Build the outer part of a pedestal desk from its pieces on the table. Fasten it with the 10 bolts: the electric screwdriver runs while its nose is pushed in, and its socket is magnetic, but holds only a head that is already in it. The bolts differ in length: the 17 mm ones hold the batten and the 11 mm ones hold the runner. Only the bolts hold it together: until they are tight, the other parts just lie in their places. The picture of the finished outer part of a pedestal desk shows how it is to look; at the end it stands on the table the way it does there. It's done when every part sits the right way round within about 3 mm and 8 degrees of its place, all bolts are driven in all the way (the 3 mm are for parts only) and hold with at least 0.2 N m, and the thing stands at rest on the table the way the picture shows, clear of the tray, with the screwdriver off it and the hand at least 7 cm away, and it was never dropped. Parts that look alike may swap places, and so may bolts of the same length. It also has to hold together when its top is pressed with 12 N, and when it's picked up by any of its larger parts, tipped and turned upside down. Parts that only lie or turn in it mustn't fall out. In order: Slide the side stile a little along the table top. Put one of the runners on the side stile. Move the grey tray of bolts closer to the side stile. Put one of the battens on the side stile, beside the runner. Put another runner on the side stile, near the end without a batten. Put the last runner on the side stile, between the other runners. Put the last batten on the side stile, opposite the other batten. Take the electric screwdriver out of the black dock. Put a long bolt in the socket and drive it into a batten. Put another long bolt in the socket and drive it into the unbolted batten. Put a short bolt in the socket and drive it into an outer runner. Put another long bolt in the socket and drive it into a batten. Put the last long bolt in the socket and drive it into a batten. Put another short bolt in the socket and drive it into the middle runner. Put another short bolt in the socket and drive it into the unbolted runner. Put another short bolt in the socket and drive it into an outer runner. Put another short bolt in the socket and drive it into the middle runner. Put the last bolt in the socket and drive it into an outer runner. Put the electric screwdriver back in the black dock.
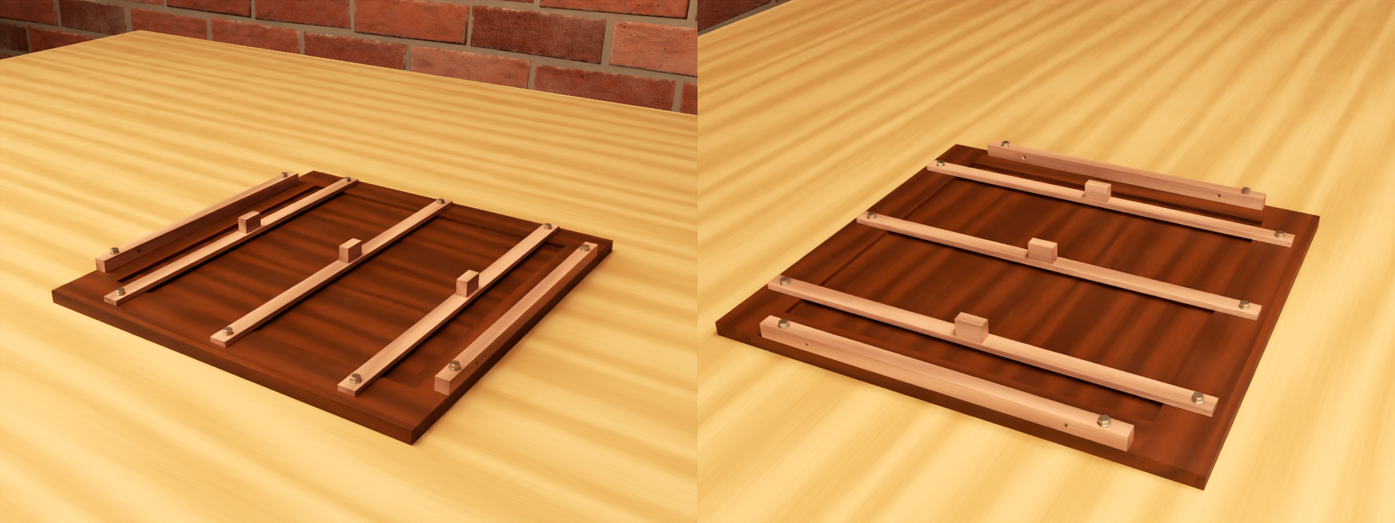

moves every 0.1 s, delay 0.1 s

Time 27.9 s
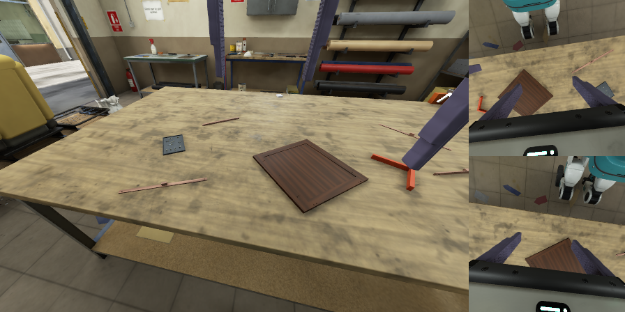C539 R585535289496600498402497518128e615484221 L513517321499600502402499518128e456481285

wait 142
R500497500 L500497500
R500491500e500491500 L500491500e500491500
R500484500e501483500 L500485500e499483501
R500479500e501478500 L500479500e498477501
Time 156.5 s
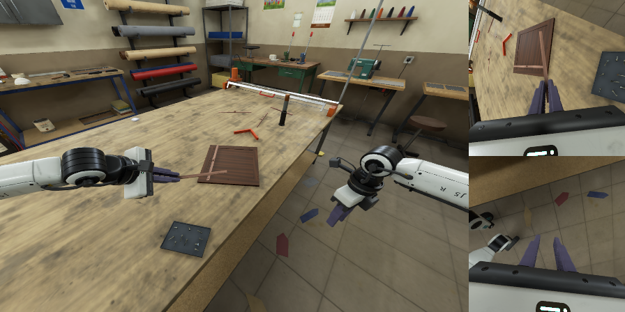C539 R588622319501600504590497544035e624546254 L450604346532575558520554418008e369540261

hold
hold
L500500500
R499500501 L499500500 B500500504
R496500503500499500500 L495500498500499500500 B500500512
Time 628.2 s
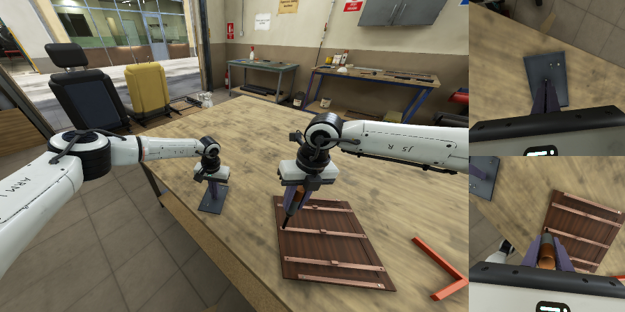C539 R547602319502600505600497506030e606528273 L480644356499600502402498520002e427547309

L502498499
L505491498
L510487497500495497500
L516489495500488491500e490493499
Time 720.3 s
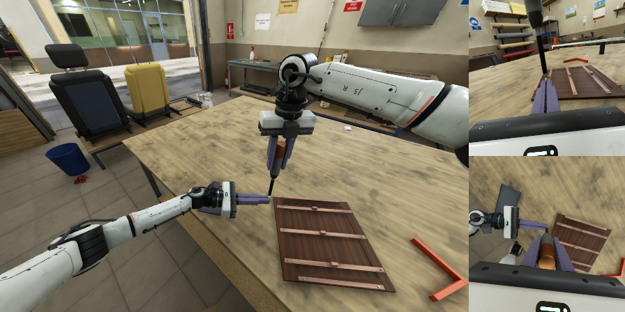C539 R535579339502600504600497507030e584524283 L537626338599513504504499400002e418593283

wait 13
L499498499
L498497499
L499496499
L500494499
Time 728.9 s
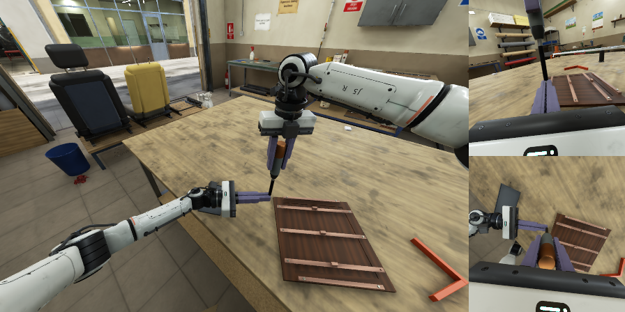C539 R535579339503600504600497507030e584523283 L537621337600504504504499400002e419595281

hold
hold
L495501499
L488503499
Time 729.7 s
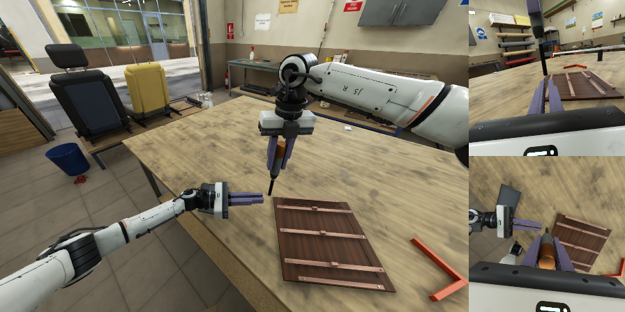C539 R535579338502600504600497507030e584524283 L530622337600504504504499400009e415595279

R530504482 L482483498
R539506475 L493493498
R543507472
R543507471
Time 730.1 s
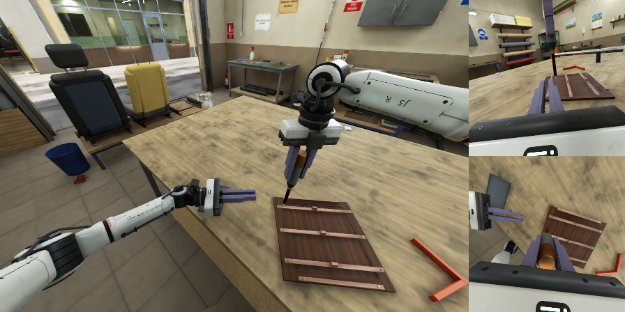C539 R547581331502600504600497507030e599525276 L524617336600505504505499400009e407592278

R543506470 L500500500
R544506471e536502466
R544507472
R543507472
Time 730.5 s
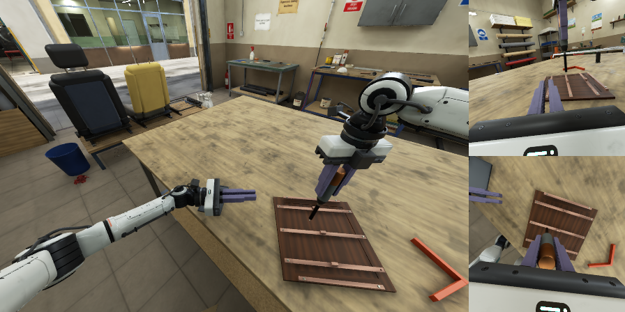C539 R569585317502600504600498507030e617527262 L524617336600504504504499400009e407592278

R543507472
R543506471
R543506470
R542507469
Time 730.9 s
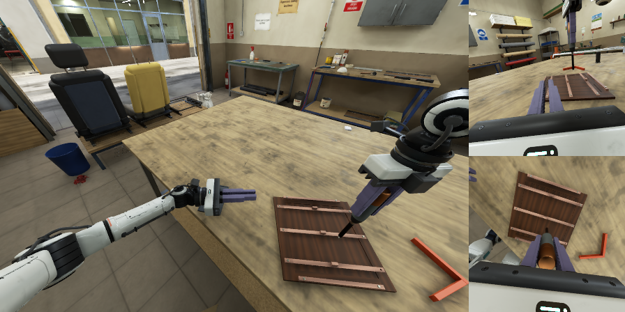C539 R588588304502600504600498507030e630530244 L524617336600504504504499400009e407592278

R542507470
R543506471
R538507475
R531510480
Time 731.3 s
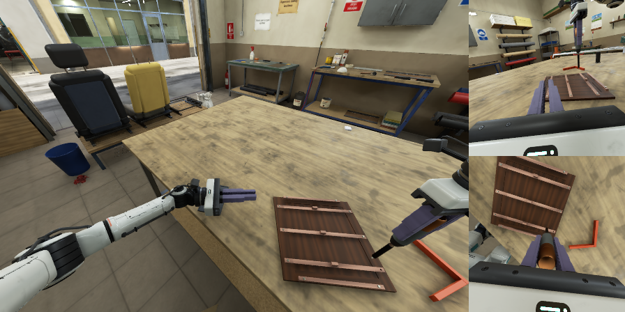C539 R607591291502600504600498507030e637534224 L524617336600504504504499400009e407592278

R519511488
R508510496
R502508500
R500506500
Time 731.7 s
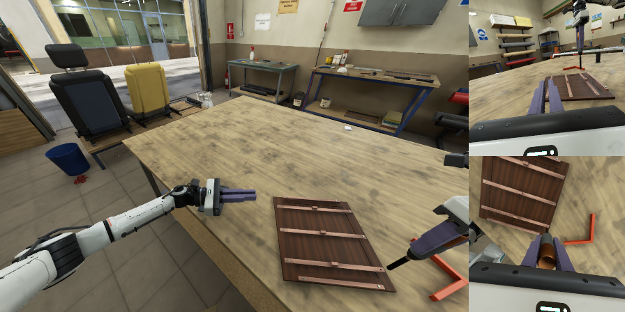C539 R614596287502600504600497507030e638536215 L524617336600504504504499400009e407592278

R499503500e500497500
hold
hold
hold
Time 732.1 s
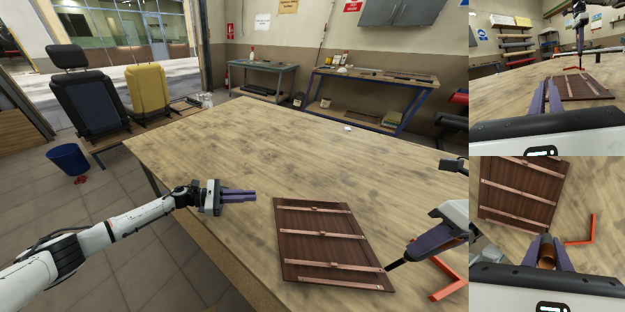C539 R614599287502600504600497507030e638537215 L524618336600504504504499400009e408592278

R500499500
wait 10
R500500501
R499501502
R499503503
R500503503
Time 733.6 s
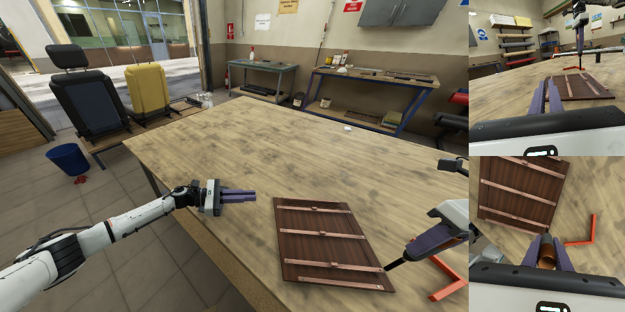C539 R614599287502600504600497507030e638537216 L524618336600504504504499400009e408592278

R500502502
R499502500
hold
R500501500
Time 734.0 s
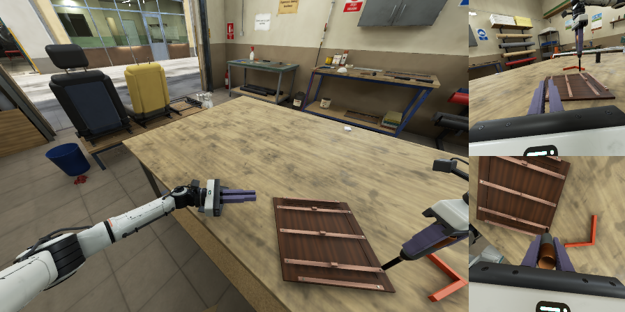C539 R614601288502600504600497507030e638537216 L524618336600504504504499400009e408592278

hold
R500501500
R500502500
R500502500
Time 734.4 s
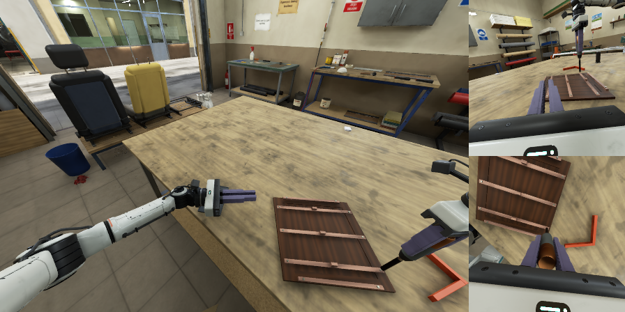C539 R614601288502600504600497507030e638537216 L524618336600504504504499400009e408592278

R500502500
R499502500
hold
hold
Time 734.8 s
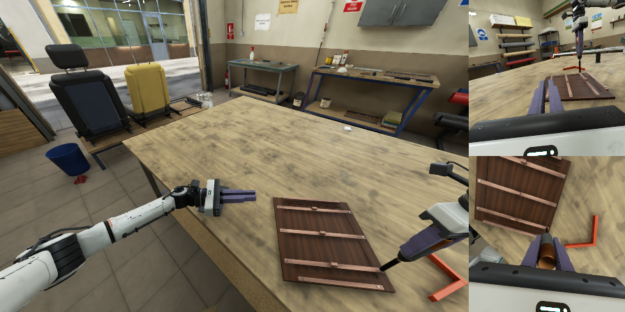C539 R614603288502600504600497507030e638537217 L524618336600504504504499400009e408592278

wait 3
R500500500
R500502499
R500504498
R500506498
R500507498
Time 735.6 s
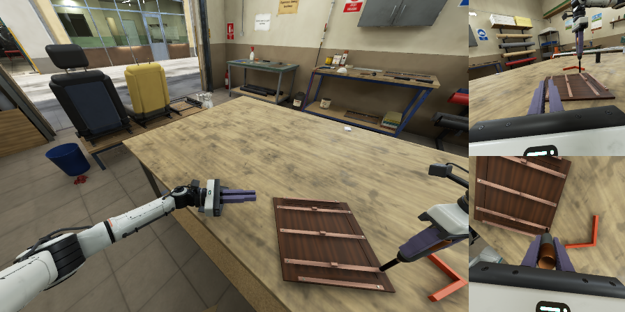C539 R614604288503600504600497507030e638538216 L524618336600504504504499400009e408592278

hold
R499505499
R500505498
R500506498
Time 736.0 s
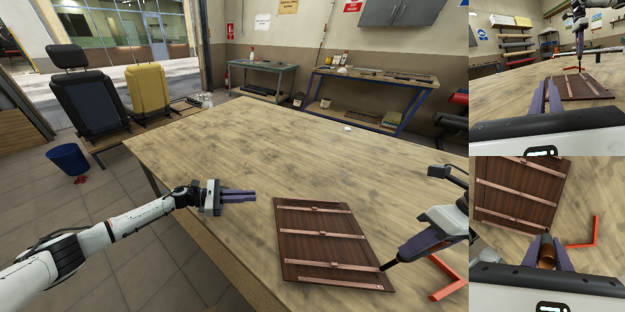C539 R614604288503600504600496507030e638538216 L524618336600504504504499400009e408592278

hold
R501506498
hold
hold
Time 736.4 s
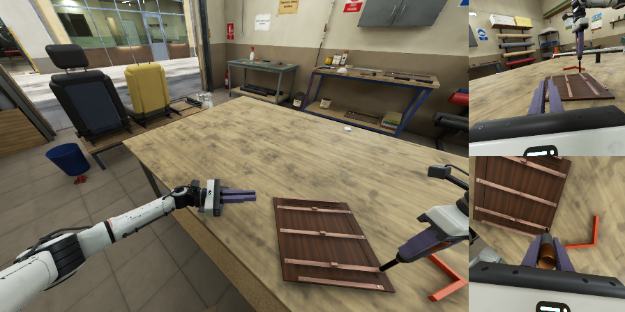C539 R614604288503600505600497507030e638538216 L524618336600504504504499400009e408592278

R500506499
hold
R500506499
hold
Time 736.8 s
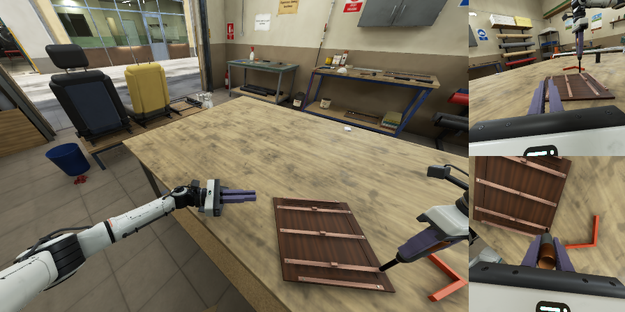C539 R614604288503600504600497507030e638538216 L524617336600504504504499400009e408592278

R500506498
hold
R500506498
hold
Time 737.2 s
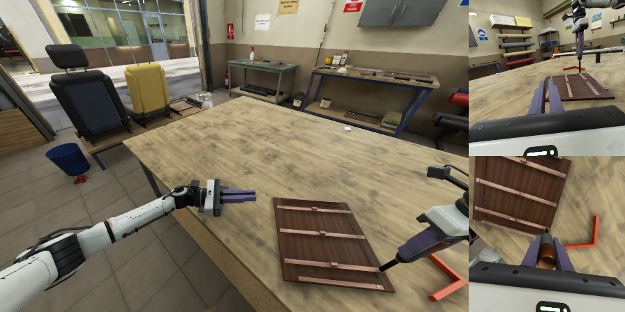C539 R614604288503600504600497507030e638538216 L524617336600504504504499400009e408592278

R500507498
hold
hold
hold
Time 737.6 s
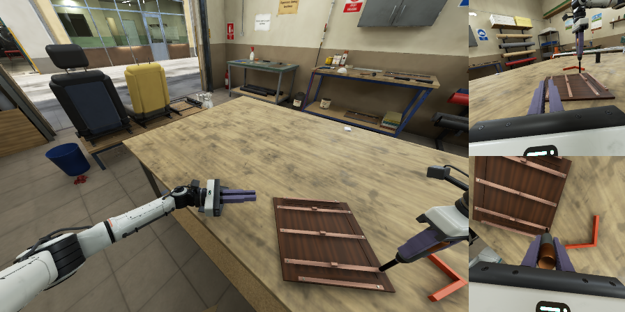C539 R614605288503600505600497507030e638538216 L524617336600504504504499400009e408592278

R501507498
hold
hold
hold
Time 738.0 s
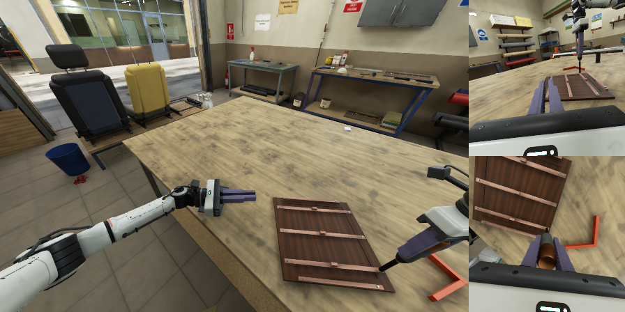C539 R614605288503600505600497507030e638538216 L524617336600504504504499400009e408592278

hold
R500507499
hold
hold
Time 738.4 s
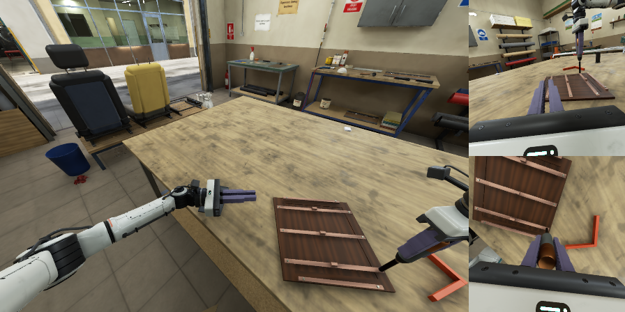C539 R614605288503600504600497507030e638538216 L524617336600504504504499400009e408592278

hold
hold
hold
hold
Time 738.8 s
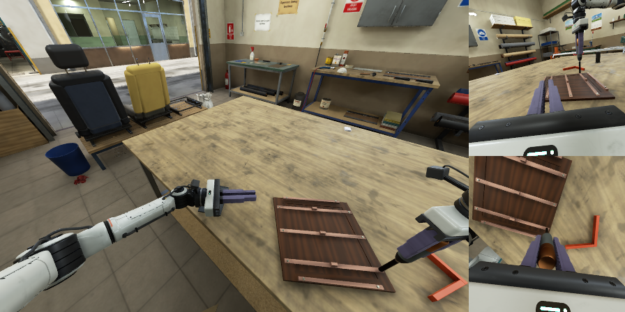C539 R614605288503600504600497507030e638538216 L524617336600504504504499400009e408592278

R501507498
hold
R500507498
hold
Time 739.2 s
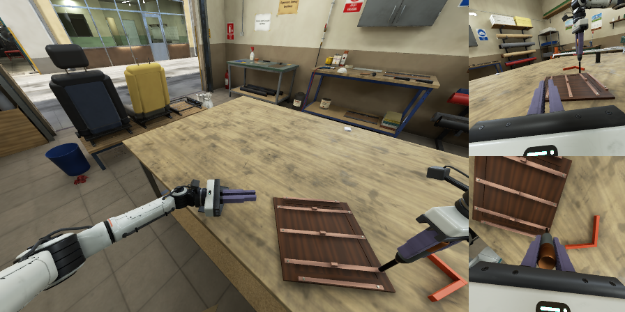C539 R614605288503600504600497507030e638538216 L524617336600504504504499400009e408592278

R500507498
hold
hold
hold
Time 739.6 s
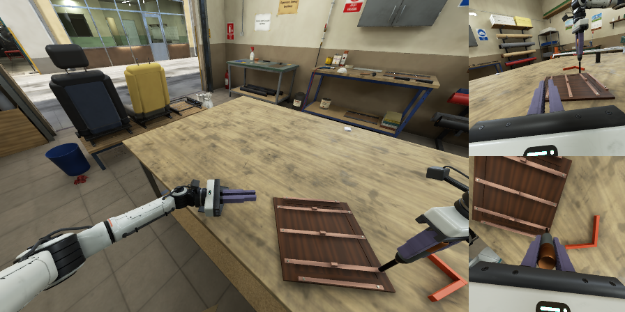C539 R614605288503600505600497507030e638538216 L524617336600504504504499400009e408592278

hold
R500508498
hold
hold
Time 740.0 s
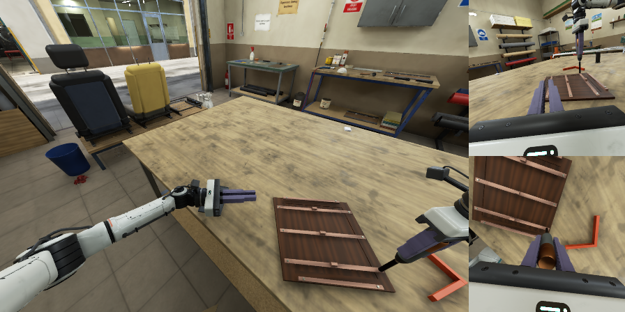C539 R614605288503600505600497507030e638538216 L524617336600504504504499400009e408592278

hold
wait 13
R500506499
R500504499
R500501499500500500500
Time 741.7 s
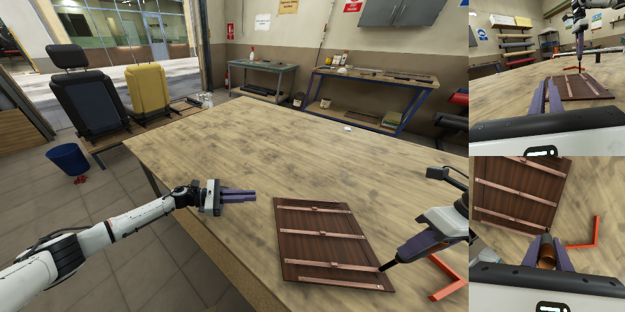C539 R614605288503600504600497507030e638538216 L524617336600504504504499400009e408592278

R499498499
R500498502498500501500
R501500507494500501500
R501501511491500501500
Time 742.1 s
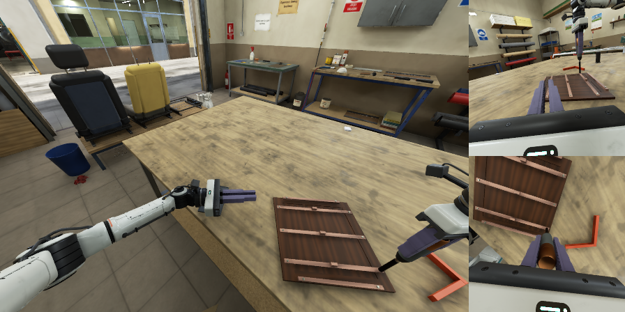C539 R613604288503600503600497507030e638538217 L524617336600504504504499400009e408592278

R501501513489500501500
R502502514488500502500e491496537
R502502514488500502500 Le499499502
R501503514488500502500e485500539
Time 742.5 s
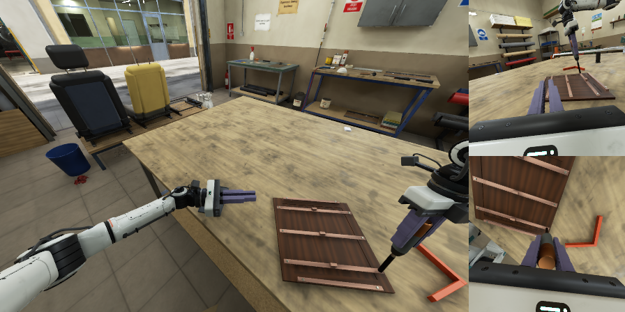C539 R614606295500599483600501507030e635538233 L524618336600504504504499400009e408593277

R501504515487500501500 Le498501501
R502504514488500501500e481502537
R502503512490500501500
R502502508494500501500
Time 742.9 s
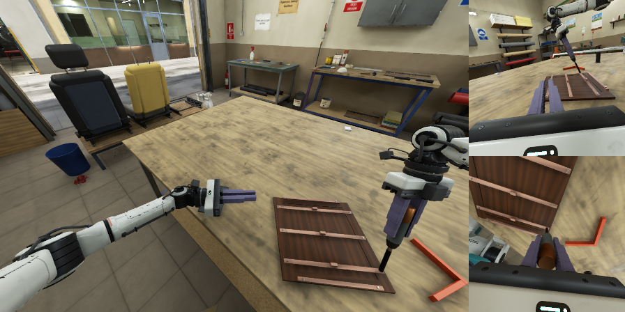C539 R615607302497593464600505506030e627538251 L524617336600504504504499400009e407592278

R501499504496500501500
R500495502
R500490501
R500484498501500499500
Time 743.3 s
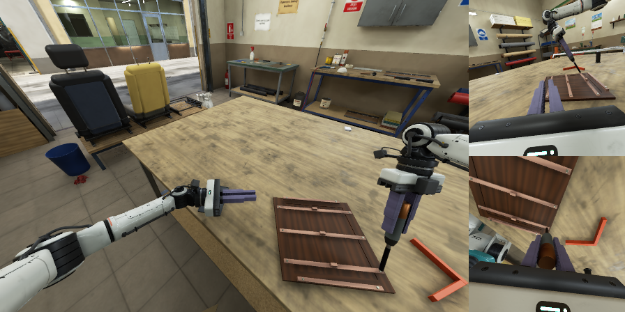C539 R615606304496591459600507506030e622539257 L524617336600504504504499400009e407591278

R499479492502500499500
R499479487507500499500e517482472
R498483483516500498500
R497486479522500498500
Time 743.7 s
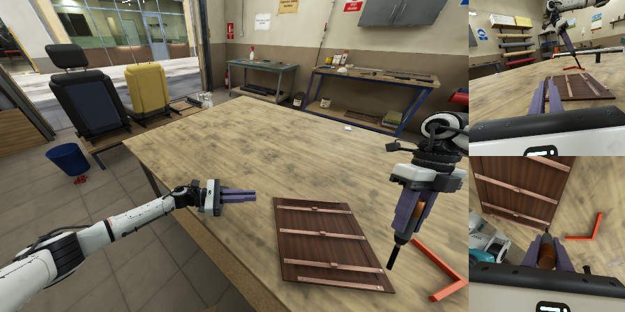C539 R615598300499595468600504507030e627534250 L524617336600504504504499400009e407591278

R497487475524500498500
R496487475523501498500
R496491485513501499500
R498497496503500500500
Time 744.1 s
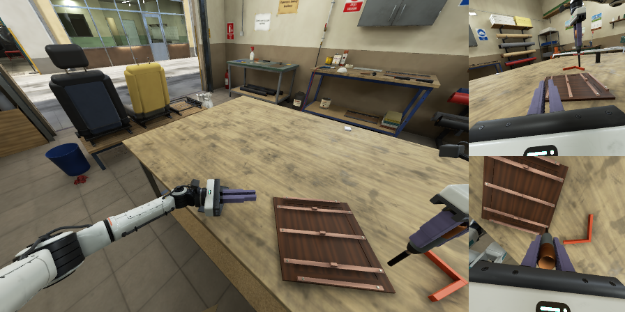C539 R614592289503600503600497506030e637534220 L524617336600504504504499400009e407591278

hold
hold
R500499499
hold
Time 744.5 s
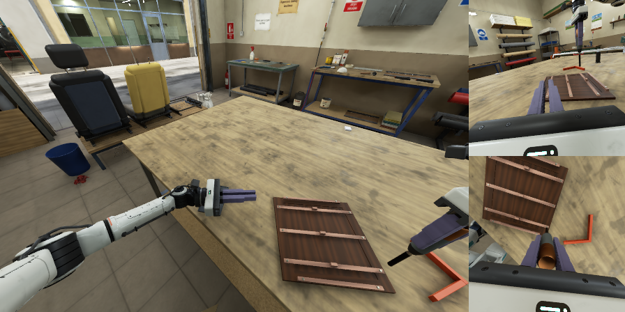C539 R613592288502600503600497506030e638534217 L524617336600504504504499400009e407591278

hold
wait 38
B500500498
R502499496500501500500 L504500499500501500500 B500500488
R507499489500503500500 L512500498500503500500 B500500472
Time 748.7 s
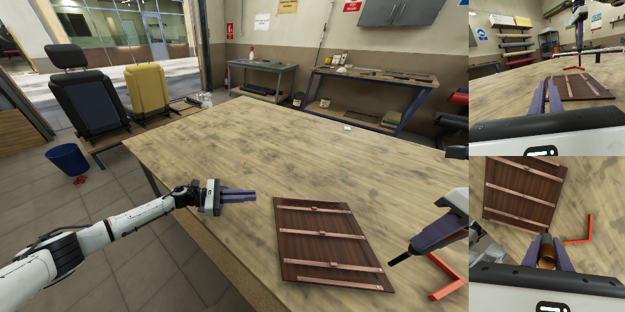C539 R613592288503600503600497506030e638534218 L524617336600504504504499400009e407591278

R514499480501505500500 L522499495500505500500 B500500456
R516500475501506500500 L527500493500506501500 B500500445
R514499476500505500500 L525500493500506501500 B500500438
R510499482499504500500 L518500495500504500500 B500500436
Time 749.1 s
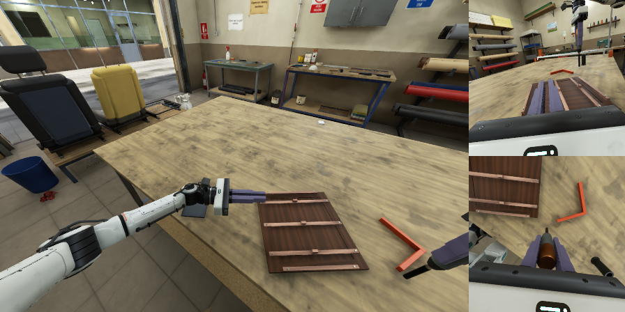C539 R619592279503600504600497499030e638536211 L533617334600504496496499400009e412592280

R505499490 L510500497500502500500 B500500439
R500499499 L500500500500500500500 B500500447
R494499508499498500500 L490500503500498500500 B500500459
R489499517500496500500 L481500506500496500500 B500500475
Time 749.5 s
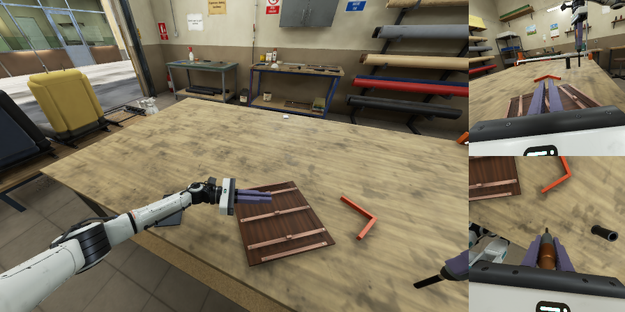C539 R621592277503600503600497496030e638537205 L536617333600504494494499400009e417592283

R486499524500494500500 L475500507500494500500
R484498526500494500500 L472501506500493500500
R487499521500495499500 L477500505500495500500
R493499511 L488500502
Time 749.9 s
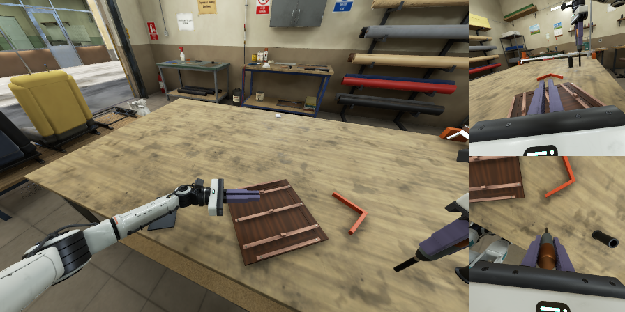C539 R615592286502600503600497505030e638535213 L526617336600505503503499400009e410592279

R498499503 L497499501500499500500
R499499501 L499500500
hold
hold
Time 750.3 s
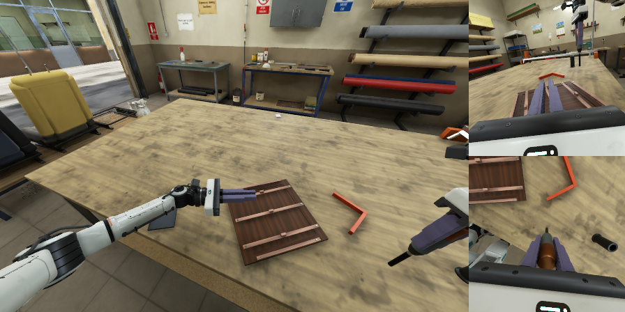C539 R613592288503600504600497506030e638534217 L524617336600505504504499400009e407592278

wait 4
R501498500 L499498500
R507492500 L491482500
R515484500500499500500 L483466501
R525477499 L487474500
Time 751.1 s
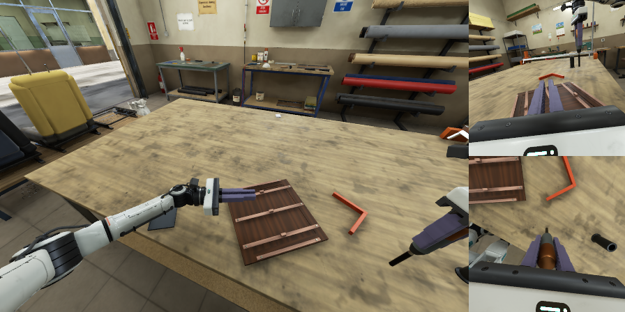C539 R614592288503600503600497506030e638534217 L523616336600505504504499400009e405590278

R533472498500498500500 L495491500
R537472498 L500499500
R538474498500498499500
R539477498500498499500
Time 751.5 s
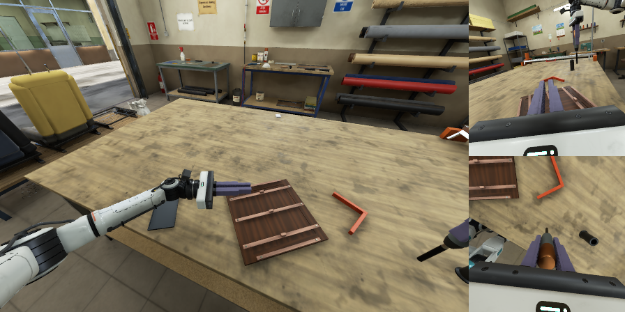C539 R626581288502600504600498509030e638533215 L519607337600505504504499400009e401587278

R541481498
R543485498500499499500
R544487498500498499500
R545491498500498499500
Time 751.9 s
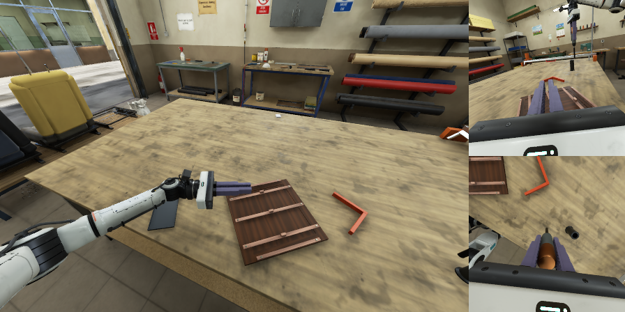C539 R644572287502600504599498511030e638532216 L519607336600505504504499400009e401587278

R545497498500498499500
R545504498500498499500e498494510
R544510498500498499500
R537511497
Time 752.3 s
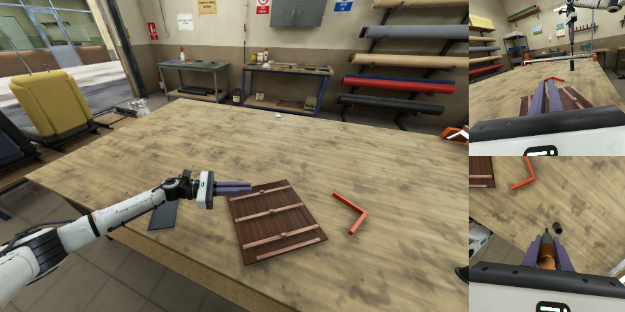C539 R666570286501600504599498514030e637530221 L519608336600505504504499400009e401587278

R527511498500499498500
R514506500
R504502500
hold
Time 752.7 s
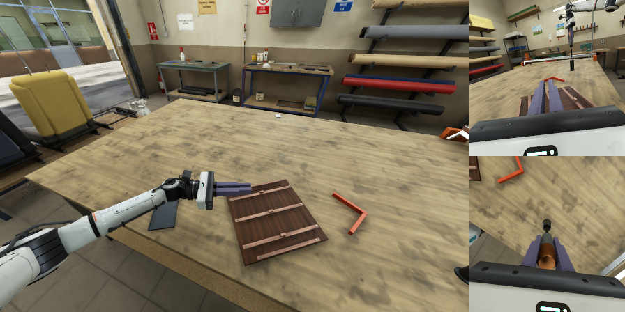C539 R678575285502600504599497516030e636530225 L519608336600505504504499400009e401587278

hold
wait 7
R500500500
R499504500
R499510501
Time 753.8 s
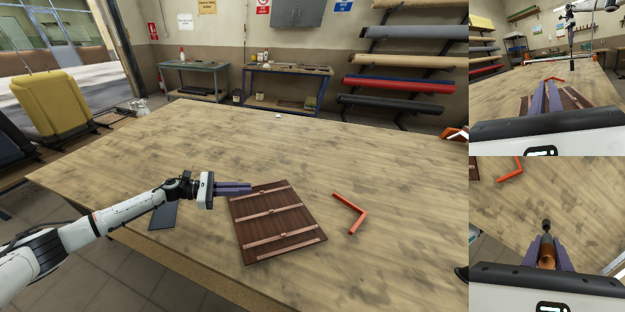C539 R679575285503600504599497516030e636530225 L519608336600505504504499400009e401587278

R499517501
R499523500
R500526499
R500528499
